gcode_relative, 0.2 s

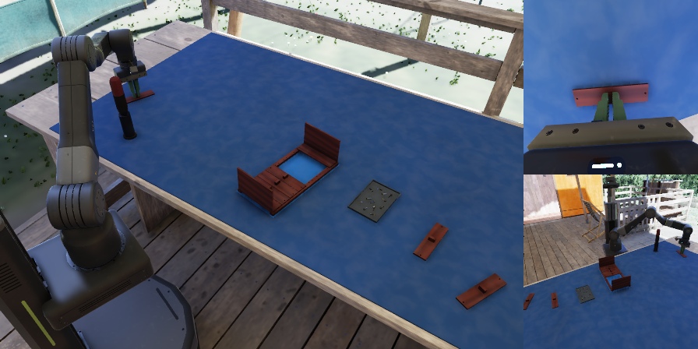R 472 568 20, 0 -1 -100, -100 7 0, 7. Base. Camera -21 -920 958, 44 59 -68, 79 -61 -2

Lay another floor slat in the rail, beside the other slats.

G91 G1 X0.7 Y-3.9 Z4.2 A-0.1 B0.1 C-0.2 S0.0
